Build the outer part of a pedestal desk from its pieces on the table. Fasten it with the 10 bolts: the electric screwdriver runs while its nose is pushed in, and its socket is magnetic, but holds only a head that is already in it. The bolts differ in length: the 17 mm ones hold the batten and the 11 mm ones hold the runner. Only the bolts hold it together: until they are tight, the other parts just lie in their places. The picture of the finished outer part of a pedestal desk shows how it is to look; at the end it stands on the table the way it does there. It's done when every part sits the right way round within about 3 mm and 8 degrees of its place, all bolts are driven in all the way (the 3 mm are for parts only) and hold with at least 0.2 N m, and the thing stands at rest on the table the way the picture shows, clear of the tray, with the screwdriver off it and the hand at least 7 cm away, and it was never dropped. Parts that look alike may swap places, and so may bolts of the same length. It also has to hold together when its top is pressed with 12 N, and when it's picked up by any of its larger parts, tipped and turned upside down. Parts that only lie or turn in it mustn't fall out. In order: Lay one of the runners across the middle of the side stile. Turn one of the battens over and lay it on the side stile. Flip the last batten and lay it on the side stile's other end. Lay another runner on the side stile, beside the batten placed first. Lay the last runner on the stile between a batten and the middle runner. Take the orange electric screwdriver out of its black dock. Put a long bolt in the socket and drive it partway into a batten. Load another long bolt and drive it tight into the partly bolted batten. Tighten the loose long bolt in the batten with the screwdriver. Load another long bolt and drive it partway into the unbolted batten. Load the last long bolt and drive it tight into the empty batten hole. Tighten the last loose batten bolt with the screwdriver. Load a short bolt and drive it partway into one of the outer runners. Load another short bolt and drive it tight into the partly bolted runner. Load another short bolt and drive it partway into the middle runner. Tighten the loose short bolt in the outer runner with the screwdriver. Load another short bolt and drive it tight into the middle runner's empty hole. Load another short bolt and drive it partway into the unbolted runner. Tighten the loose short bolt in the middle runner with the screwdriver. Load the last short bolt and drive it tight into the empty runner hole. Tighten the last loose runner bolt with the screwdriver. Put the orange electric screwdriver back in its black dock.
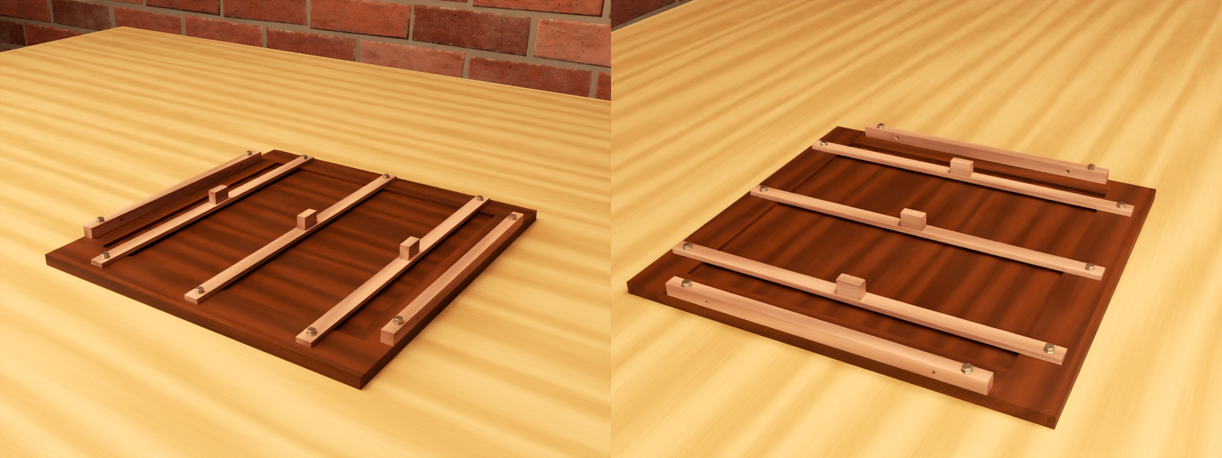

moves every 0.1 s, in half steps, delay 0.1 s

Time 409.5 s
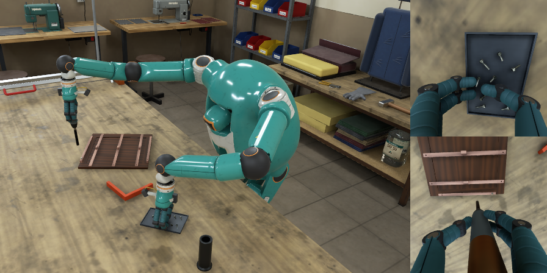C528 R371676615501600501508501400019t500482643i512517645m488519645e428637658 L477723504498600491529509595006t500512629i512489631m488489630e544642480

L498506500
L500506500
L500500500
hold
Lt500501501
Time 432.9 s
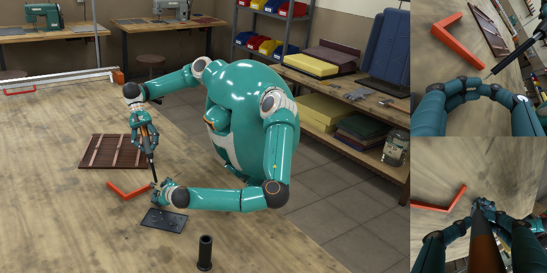C528 R456682567532579447593462499019t500482644i512516645m488519645e437665667 L468716546459547579543434562000t500505629i512497630m488496631e564672486

R470484536505516503500 L502448493495490497500
R452488557509528504500 L504420493492484494500e512428464
R440490573513536503500 L504400491492482492500
R436492582517540502500 L506392490491480490500
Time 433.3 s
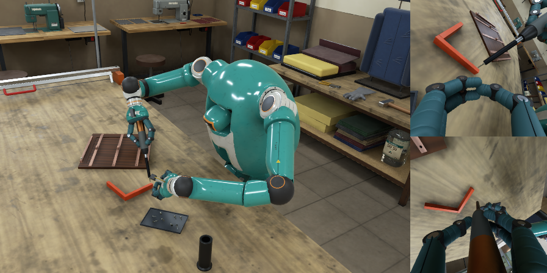C528 R447679577521582447592465482019t500482644i512516645m488519645e437660679 L469703544454552572535436568000t500505629i512497630m488496631e567658479

R434490581517544502500 L503390487491476490500
R428490576517544502500 L500394484489472488500
R426490574518544500500 L497396480488466484500
R426492576518544500500 L496396476487460481500
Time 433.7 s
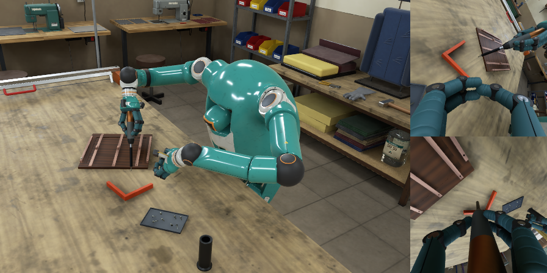C528 R432678594504589454581470449019t500482644i512516645m488519645e439650692 L469679540446562557515440579000t500505629i512497630m488496631e568635475

R429492578516544498500 L499402471487452472500t500501500i500499500m500500499e486408501
R429490578516544496500 L500410465485440467500m500500499
R426490576517544496500 L498432459487430458500t500506500i500494500m500495500
R422492577517544494500 L497468455490420451500t500504500i500496500m500497500
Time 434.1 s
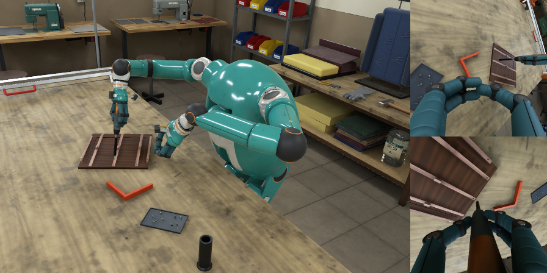C528 R415676611493594466558476422019t500482644i512516645m488519645e442642700 L469659532444578527470451582000t500506629i512496630m488496630e562618476

R423494579515544492500m500476489 L495512454494418450500t500506500i500494500m500494500
R426492582515544492500 L495554456497424453500t500501500i500498500m500498500
R428492582514546490500 L499584461502436458500t500503500i500497500m500496500e438514516
R430492575514544490500 L500600467504448466500
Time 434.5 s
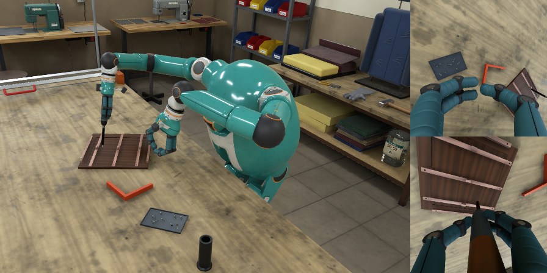C528 R400675627490597479531483407019t500482644i512516645m488519645e443638702 L469662523466594500421471554003t500511629i512491630m488491630e549615479

R431492571514544488500 L499606471506458474500
R432490573512544489500 L498606476505464480500
R436496567510540489500 L497606480506470484500
R444504557508534490500 L500608482505476486500
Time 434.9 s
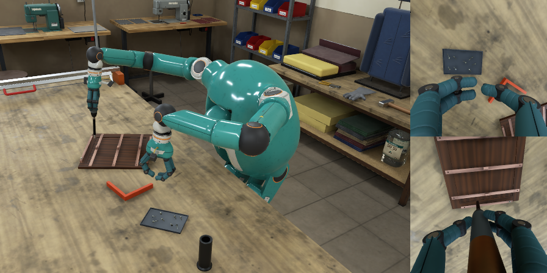C528 R385674644494599491497491400019t500482644i512516645m488519645e441635699 L469685516487599496403489523007t500513629i512489630m488488630e541624481

R458510539507522494500 L502608483505478488500
R476512520504512499500 L503602487506480490500
R492508508 L502580493504484493500e490536509
R499502502 L501554498503490495500
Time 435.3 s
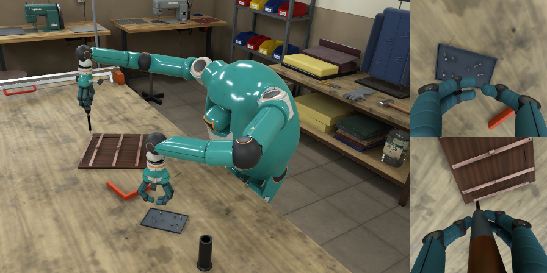C528 R375676654498600496478496403018t500482644i512516645m488520645e438636695 L469711513499600500400499503007t500513629i512489630m488488630e537638483

R500498500500500500500 L500528498501494498500
L502514500
hold
hold
